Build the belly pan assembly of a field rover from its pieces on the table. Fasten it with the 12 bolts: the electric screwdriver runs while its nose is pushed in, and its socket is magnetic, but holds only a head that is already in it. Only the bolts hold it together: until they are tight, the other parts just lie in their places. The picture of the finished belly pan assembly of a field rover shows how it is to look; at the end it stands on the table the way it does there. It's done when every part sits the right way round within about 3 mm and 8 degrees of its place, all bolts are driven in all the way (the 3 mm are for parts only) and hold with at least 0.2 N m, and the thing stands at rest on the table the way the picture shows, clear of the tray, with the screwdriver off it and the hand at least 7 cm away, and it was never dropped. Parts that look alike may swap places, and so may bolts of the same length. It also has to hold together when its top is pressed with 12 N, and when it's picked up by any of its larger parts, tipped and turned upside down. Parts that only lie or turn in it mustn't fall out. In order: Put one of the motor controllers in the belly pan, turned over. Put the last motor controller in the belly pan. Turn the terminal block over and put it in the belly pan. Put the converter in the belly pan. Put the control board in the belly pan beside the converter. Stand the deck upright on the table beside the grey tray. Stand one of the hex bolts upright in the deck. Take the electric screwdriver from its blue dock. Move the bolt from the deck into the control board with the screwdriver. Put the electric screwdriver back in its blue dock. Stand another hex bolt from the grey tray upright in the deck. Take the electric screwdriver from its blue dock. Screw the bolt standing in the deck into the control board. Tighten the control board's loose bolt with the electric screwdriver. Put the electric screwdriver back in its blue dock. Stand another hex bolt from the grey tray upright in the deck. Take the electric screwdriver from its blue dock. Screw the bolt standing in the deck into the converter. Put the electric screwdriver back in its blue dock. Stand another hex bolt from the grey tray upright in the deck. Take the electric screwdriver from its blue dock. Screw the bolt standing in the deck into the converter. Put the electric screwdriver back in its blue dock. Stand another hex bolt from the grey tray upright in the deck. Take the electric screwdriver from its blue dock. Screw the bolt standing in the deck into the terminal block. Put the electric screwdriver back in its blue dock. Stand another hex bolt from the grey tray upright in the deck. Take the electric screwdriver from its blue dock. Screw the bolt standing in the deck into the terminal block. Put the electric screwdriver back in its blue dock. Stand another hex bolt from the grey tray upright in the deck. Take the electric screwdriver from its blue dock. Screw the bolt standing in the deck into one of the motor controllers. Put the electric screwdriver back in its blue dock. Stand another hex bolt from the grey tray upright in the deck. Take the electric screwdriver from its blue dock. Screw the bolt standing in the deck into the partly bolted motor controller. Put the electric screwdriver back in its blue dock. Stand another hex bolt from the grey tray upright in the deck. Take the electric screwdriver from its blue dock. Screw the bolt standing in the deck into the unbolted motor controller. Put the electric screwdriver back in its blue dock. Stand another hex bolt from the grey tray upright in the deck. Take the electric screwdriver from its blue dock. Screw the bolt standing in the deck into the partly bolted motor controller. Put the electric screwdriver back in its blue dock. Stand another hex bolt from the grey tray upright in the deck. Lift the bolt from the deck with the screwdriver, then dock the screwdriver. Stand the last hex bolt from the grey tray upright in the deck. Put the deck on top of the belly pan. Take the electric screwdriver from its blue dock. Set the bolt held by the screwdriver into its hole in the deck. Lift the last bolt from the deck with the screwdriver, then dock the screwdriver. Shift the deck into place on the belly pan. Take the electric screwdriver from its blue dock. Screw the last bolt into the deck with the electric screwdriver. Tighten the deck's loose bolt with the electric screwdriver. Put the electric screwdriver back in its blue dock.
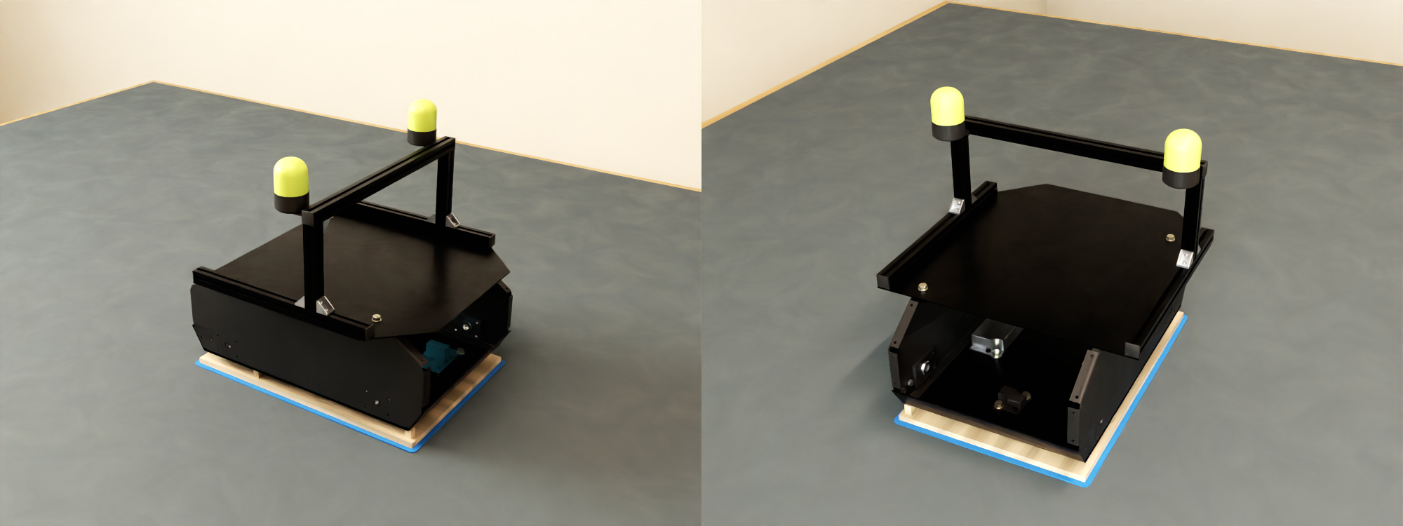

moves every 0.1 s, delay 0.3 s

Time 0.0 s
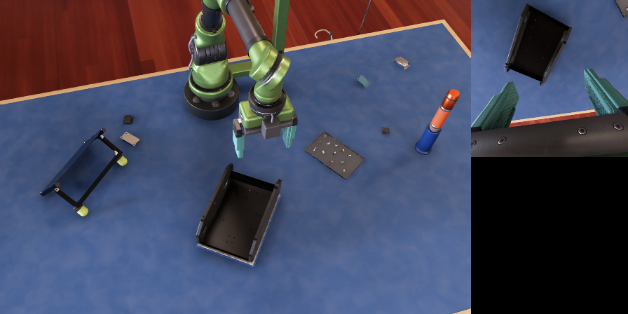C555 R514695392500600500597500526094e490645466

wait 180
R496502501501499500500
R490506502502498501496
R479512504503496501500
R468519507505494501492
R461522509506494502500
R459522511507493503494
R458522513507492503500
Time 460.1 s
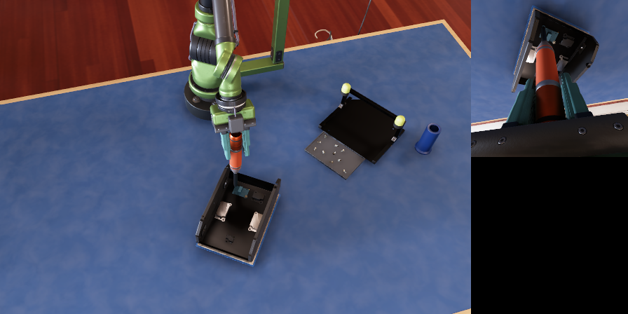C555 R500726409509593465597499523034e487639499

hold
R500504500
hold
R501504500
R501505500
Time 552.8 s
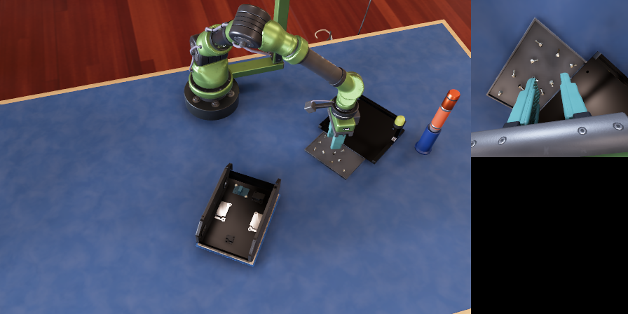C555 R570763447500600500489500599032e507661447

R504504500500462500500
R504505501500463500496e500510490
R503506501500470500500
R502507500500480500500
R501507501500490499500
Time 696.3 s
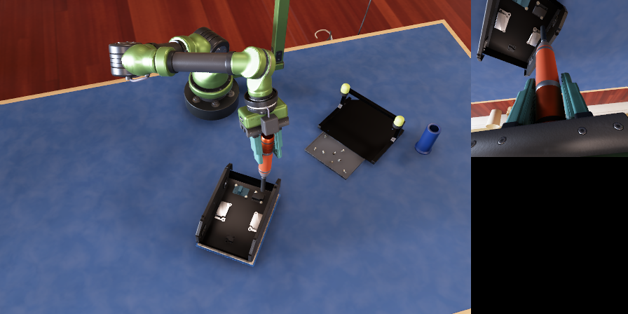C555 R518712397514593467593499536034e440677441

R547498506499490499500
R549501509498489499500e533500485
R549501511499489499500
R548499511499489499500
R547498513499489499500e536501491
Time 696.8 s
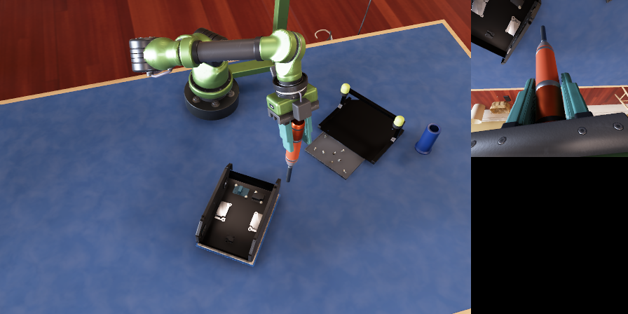C555 R533702399517593468588499547034e454671437

R547499515499489499500
R548501517499490499500
R548500517499490499500e538502497
R547500518499490498500
R547501518499490498500
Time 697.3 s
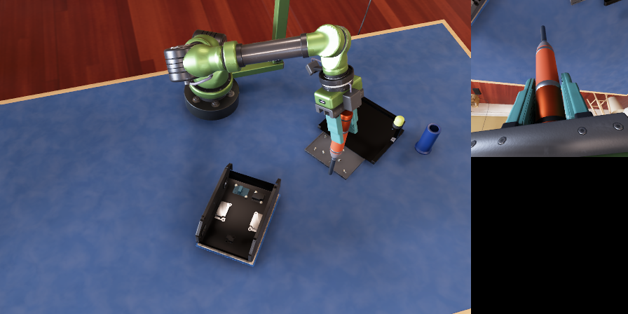C555 R560702405525592471577499564034e474672431

R547500520499490499500e540504504
R546499523499490499500
R545499524499490499500
R544499524500490499500
R544500525500490499500e540508514
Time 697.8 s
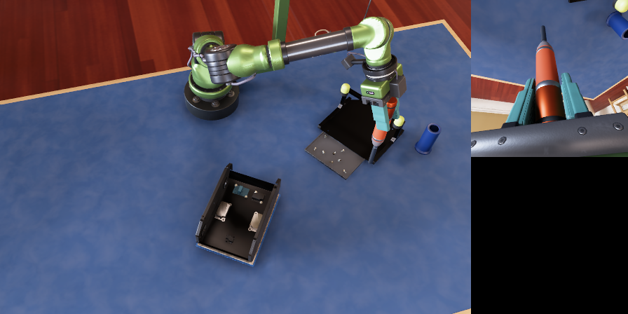C555 R589702416532591476562499579034e496673431

R543500526499491499500
R542500527499491498500
R540500528499490498500
R537502529500491499500
R534503528500492499500
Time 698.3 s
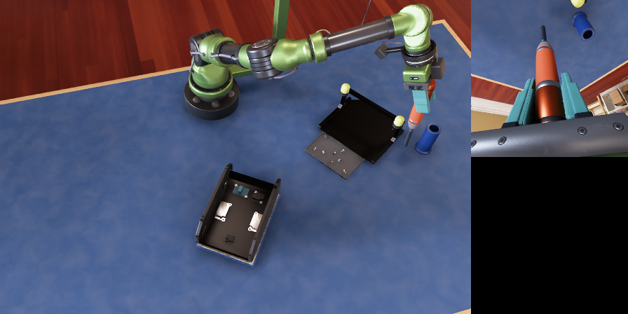C555 R611703429537591481547499588034e518675439

R529507523500493499500
R520513515500495499500e517514510
R512519508500497500500
R507523502500499501500
R505525498500500503500
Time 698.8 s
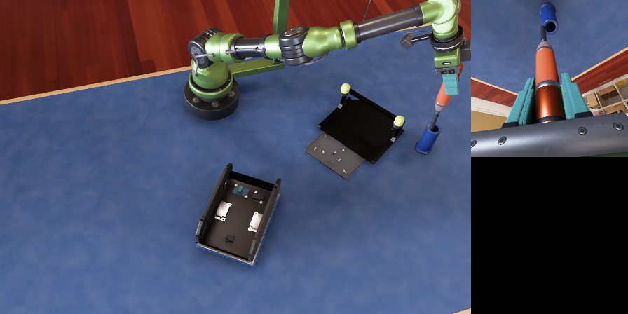C555 R633704445541590488531499595034e536679454

R505524497501500504500
R506521498502500504500
R505518499501500504500
R503516500
R502514500500500501500
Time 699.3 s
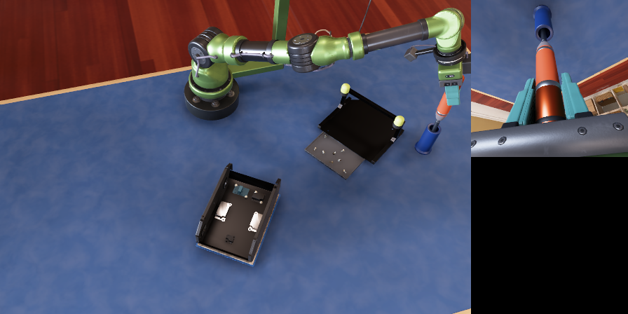C555 R638717446538592490529499596034e541686455

R501512500
R500511501
R499509500
R499505499
R500502499
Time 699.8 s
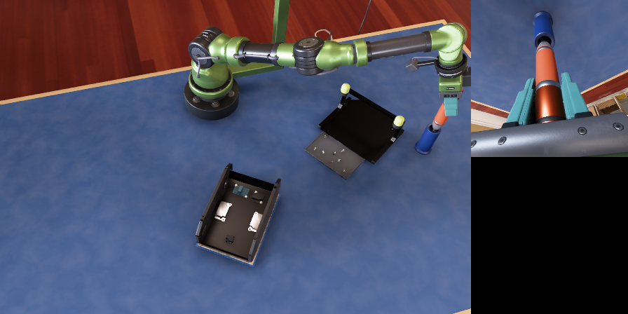C555 R639726446535593491529499596034e544691456

hold
hold
R500500500
hold
hold
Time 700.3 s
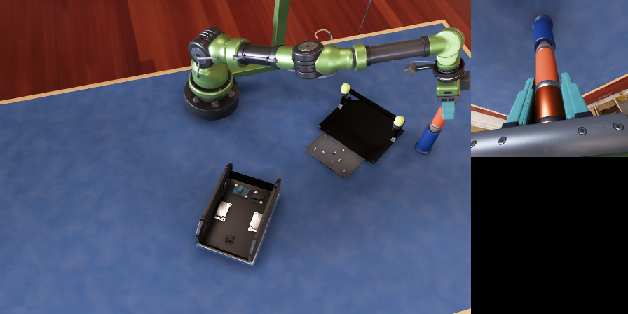C555 R639729446534593491529499596034e544692455

R501500499500500500518
hold
hold
hold
R500499500
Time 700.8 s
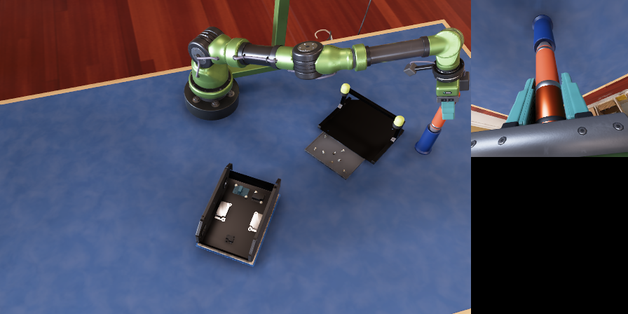C555 R639729446534594491529498596034e544692455

R499492500
R498483501
R495474503
R491469504e495487502
R489470504
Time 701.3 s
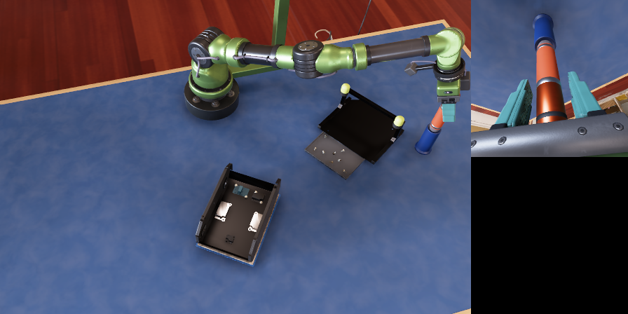C555 R639728446535593491529499596052e544691455

R488476503
R492486502
hold
R500500500
hold
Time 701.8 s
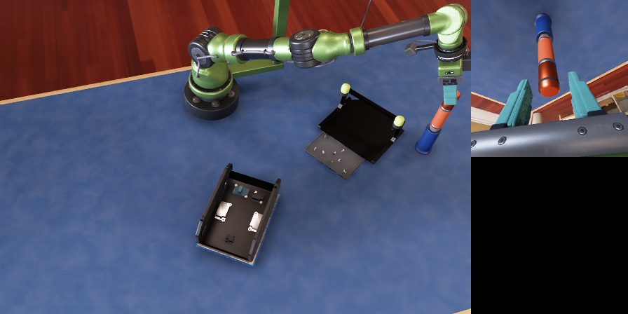C555 R635714448535593491529499596052e541684456

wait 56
R500500500500500500503
R496503499500503500500
R490507498500508501497
R481514497501515503500
R472521498502522504491
R465525497503527504500e479500476
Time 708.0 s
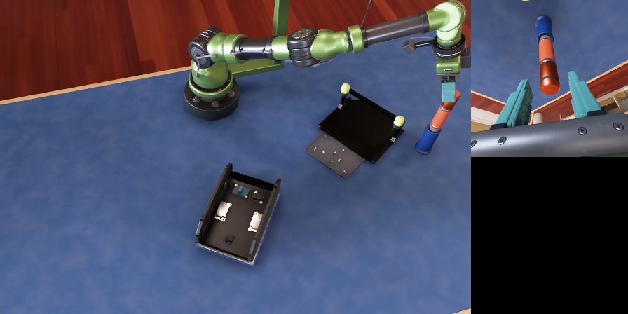C555 R633712448534593490530499595052e540683455

R462525498503530504490
R460526498504531505500
R458527498505531505497e481504480
R459527498505531504500
R460527499506531503500
